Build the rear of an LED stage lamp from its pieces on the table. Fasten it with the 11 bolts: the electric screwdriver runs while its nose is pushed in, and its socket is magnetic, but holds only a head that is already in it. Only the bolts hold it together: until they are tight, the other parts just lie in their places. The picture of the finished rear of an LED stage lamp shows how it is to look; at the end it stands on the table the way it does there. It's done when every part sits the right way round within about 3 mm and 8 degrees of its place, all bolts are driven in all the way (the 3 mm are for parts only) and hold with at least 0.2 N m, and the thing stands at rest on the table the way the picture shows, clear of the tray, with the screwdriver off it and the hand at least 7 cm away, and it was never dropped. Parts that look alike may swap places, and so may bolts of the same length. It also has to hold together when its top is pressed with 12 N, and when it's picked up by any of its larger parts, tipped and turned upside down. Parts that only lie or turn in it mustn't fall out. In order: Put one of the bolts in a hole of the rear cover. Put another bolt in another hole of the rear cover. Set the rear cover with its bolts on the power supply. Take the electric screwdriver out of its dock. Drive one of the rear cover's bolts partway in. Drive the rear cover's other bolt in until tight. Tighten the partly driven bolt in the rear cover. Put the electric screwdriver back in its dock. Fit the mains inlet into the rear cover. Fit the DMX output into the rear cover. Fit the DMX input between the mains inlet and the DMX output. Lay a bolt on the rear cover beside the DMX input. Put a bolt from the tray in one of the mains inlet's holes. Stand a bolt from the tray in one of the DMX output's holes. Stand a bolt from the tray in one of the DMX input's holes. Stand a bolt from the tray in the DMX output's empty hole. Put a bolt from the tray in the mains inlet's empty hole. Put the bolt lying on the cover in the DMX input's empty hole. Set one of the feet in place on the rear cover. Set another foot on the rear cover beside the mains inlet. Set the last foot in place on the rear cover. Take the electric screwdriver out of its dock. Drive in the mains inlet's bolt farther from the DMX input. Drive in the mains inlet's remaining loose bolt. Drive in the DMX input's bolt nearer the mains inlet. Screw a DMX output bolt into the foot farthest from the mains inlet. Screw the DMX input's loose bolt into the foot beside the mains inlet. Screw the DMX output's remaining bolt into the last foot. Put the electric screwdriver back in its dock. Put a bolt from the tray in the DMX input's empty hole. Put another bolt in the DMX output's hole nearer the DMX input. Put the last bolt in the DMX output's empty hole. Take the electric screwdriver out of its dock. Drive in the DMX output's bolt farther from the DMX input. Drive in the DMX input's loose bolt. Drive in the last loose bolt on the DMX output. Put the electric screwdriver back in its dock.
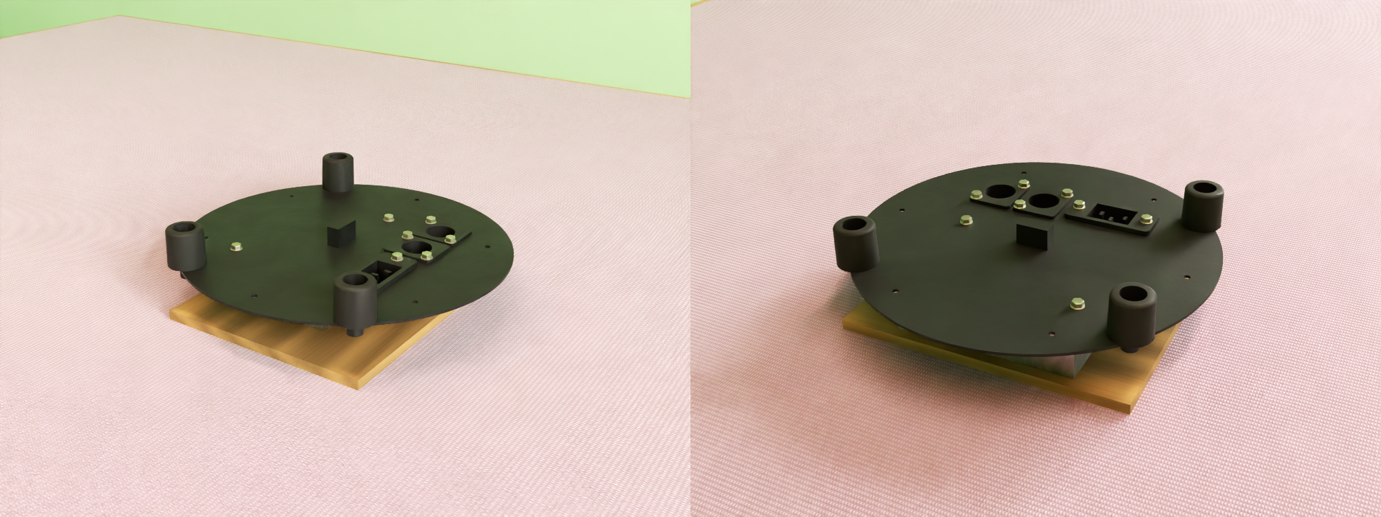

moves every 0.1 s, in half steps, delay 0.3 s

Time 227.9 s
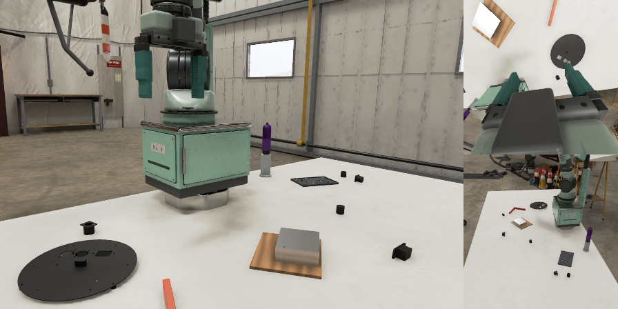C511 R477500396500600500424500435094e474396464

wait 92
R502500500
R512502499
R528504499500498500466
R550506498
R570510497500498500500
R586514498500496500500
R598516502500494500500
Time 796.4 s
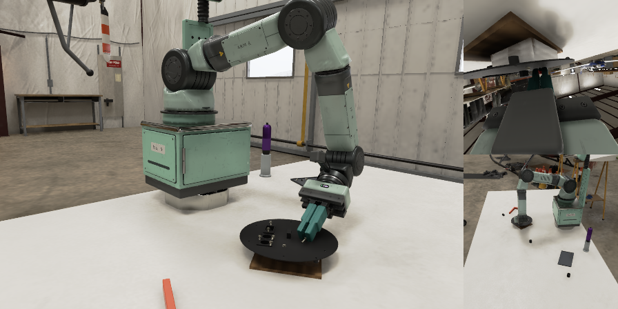C511 R540567404448553433579500438006e541460433

hold
hold
hold
hold
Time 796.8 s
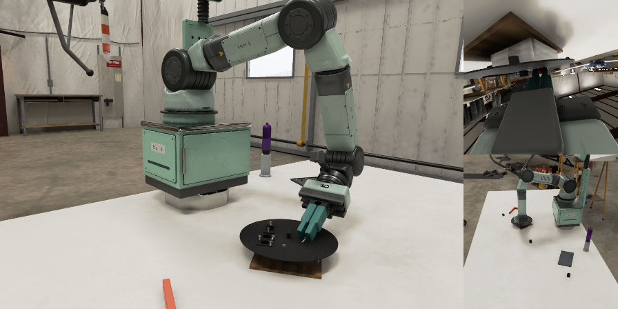C511 R540567404448553433579500438006e541460433

hold
hold
hold
R500498500
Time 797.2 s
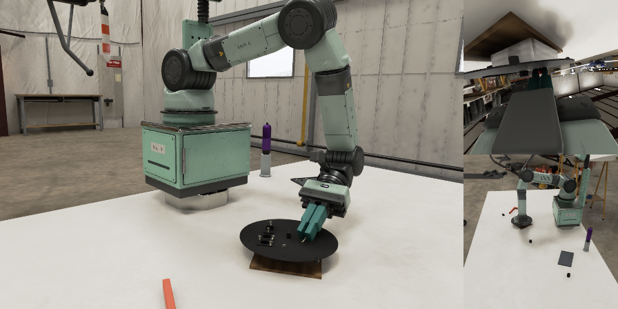C511 R540567404448553433579500438006e541460433

R498494500
R498488500504502498500
R498484500508504494500
R498484502513504487500
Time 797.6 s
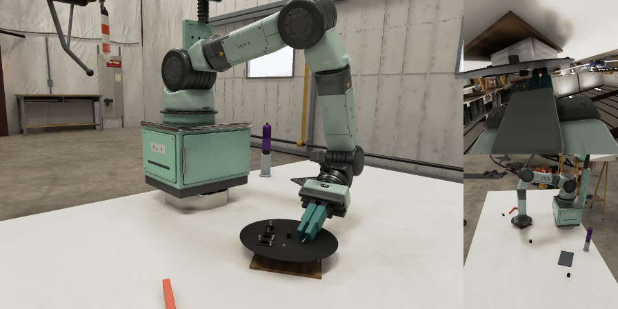C511 R540567404448552433579500438006e541460433

R496488504519506483500
R494492502523510481500
R494494500527510477500
R494496502527510475500
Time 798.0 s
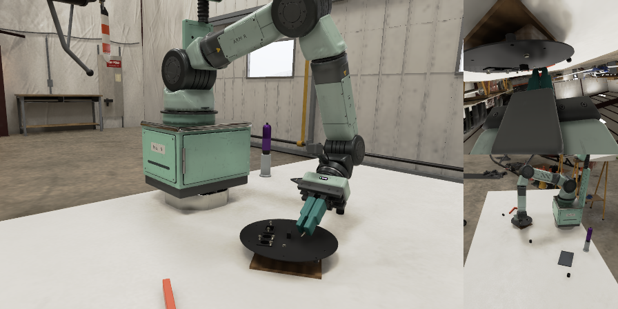C511 R539563404451565442576500435006e535452430

R492498502527510475500
R492498502527510475500
R492498502527512473500e424474467
R494498502525512471500
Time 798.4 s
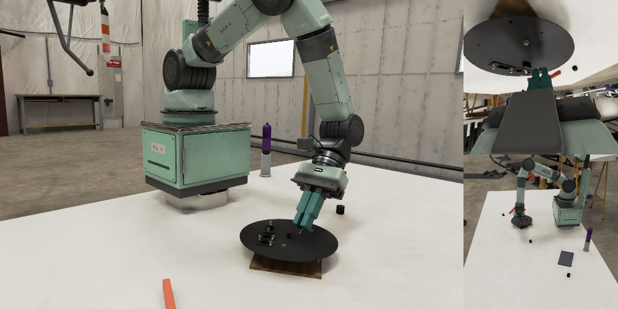C511 R537563405461583460571500429006e522443424

R492500502525510471500
R494498502525510471500
R492498502525510471500
R492498502525510471500
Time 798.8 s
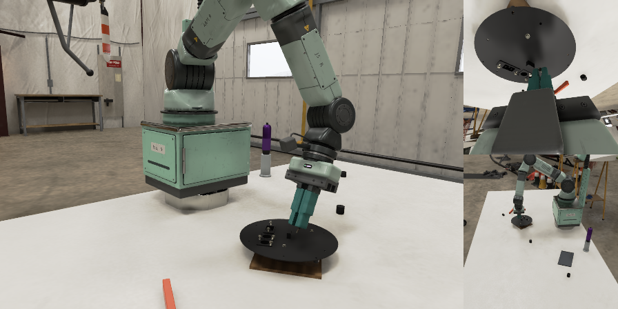C511 R536562406477595480565499424006e507438418

R492498502525510469500e407508472
R492498502523510469500
R492500502521512469500
R492500502521512469500
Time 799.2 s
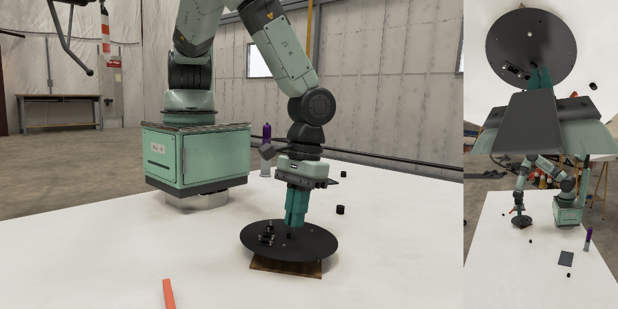C511 R534562406495600496560500420006e489437412

R492500504521510469500
R490500504519512469500
R488500505517516471500
R486498507513522477500
